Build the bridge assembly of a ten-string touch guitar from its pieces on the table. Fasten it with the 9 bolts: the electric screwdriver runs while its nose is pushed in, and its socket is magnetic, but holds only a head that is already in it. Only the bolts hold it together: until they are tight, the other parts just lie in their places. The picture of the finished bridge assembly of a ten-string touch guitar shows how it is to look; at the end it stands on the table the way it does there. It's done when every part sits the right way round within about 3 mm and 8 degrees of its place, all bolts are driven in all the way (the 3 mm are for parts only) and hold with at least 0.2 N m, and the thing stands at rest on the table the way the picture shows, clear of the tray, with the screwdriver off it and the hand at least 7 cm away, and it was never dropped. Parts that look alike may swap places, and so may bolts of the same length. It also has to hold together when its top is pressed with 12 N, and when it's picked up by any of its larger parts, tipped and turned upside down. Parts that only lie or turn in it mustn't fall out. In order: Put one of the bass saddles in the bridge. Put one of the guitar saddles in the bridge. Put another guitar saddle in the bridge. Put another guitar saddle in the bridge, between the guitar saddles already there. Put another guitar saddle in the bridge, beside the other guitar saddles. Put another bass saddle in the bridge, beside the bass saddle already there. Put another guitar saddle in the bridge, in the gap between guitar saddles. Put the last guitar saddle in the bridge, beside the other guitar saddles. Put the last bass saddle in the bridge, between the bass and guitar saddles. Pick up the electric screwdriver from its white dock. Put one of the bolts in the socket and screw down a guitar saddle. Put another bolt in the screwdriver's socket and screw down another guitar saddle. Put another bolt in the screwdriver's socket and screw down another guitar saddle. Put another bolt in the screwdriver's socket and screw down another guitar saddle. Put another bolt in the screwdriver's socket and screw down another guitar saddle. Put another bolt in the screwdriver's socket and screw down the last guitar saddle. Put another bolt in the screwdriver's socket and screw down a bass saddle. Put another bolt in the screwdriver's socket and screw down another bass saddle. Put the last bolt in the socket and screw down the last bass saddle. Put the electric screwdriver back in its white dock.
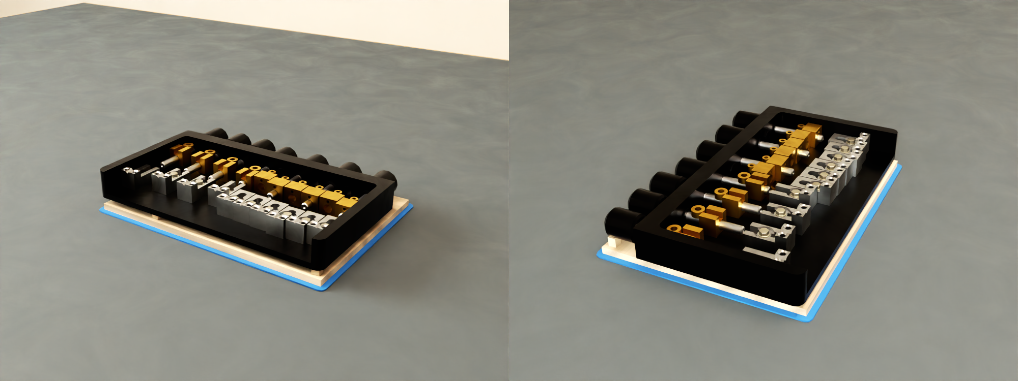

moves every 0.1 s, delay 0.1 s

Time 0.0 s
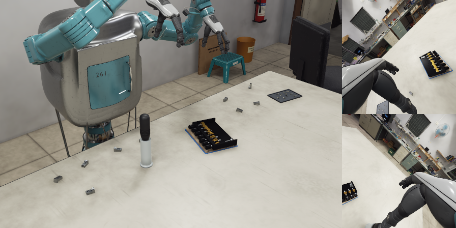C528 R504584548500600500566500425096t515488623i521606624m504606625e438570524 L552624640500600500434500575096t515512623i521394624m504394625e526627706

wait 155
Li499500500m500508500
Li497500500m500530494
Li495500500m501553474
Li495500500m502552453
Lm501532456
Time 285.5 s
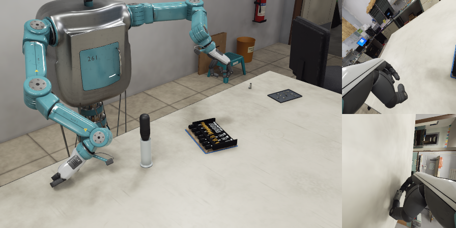C528 R406700511436571531456500410014t517527606i517568607m506545563e389634549 L562660644499600500401500515007t518468606i518437608m507456574e534601719

Rt500497501i500503500
Rt499494500i499506500m500499502
Rt499492501m500499506
Rt499492501m500498507
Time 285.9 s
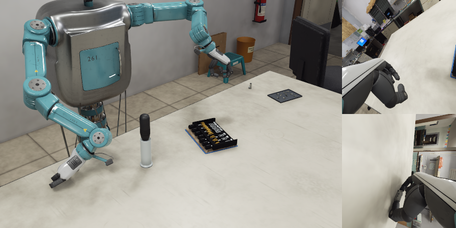C528 R406700511437571531456499410021t517523607i517572607m506544564e388634548 L562660644499600500401499515007t518468606i518437608m507456574e534601719

Rt500497500m500499507
Rm500500506
R500499500
R499496500499500498500t500501499
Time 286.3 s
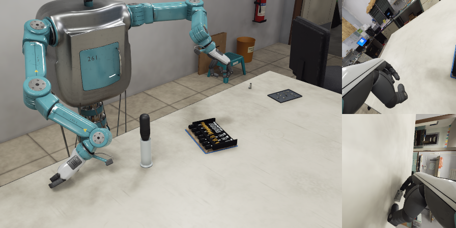C528 R406700511437571531456500410026t516518607i516575607m506543572e388634548 L562660644499600500401499515007t518468606i518437608m507456574e534601719

R495489499495500490500m500500501
R488483497491500482500t500503500i500498501m500500501
R476488495488500476500t501508500i501492500e430482490
R466496493487500472500t501511500i501488500
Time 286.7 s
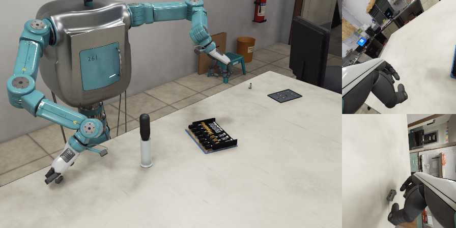C528 R403696510451584523456499410024t516520606i516574608m506543574e377631545 L562660644499600500401499515007t518468606i518437608m507456574e534601720

R461500493487500471500i501495500
R461500493487500472500i501495500
R468500494490500477500t499496500i500499500
R478500495493500483500t500496500i501496499m500500498
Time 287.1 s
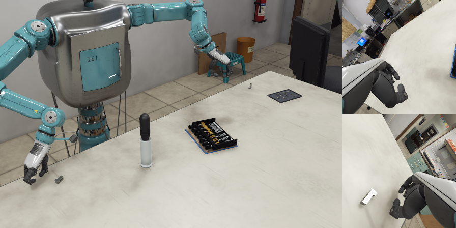C528 R389696506488599505456499410009t517530606i518565608m506543574e344622548 L562660644499600500401500515007t518468606i518437608m507456574e534601720

R489500497496501491500t500501499i501493498m500500497
R496501500t501505498i501492497m500500497
Rt501506498m500500497
Rt500505499m500500497
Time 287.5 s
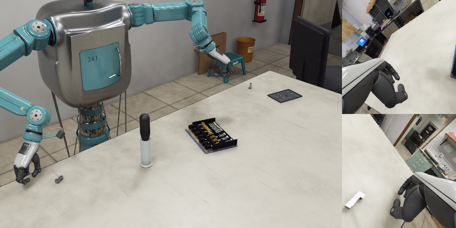C528 R385696505500600500456500410006t517530605i519558605m506543571e333618552 L562660644499600500401499515007t518468606i518437608m507456574e534601720

R499500500t500501501i499506503m500500502
Rt500499502i499506503m500499503
hold
Rm500500502
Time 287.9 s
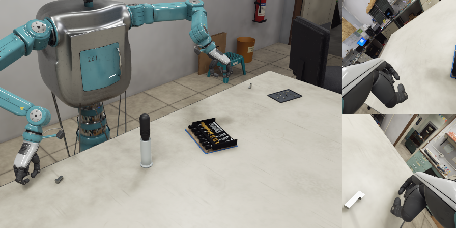C528 R385696505500600500456500410005t518532606i518562608m506543572e333618552 L562660644499600500401499515007t518468606i518437608m507456574e534601720

hold
hold
Rm500501501
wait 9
R501500500500499499500t500498500i500502500
R506501501497499494500t499492501i499508500
R513501504494499487500t499491500i499511500
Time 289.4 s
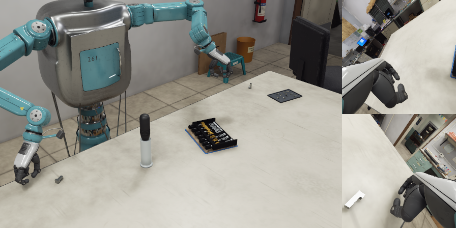C528 R385696505500600500456500410007t518531606i518563608m507544574e333618552 L562660644499600500401499515007t518468606i518437608m507456574e534601720

R520501506491498480500t499492500
R525501507489498476500t499495500
R527503507489498473500t500497500
R528504506488498472500
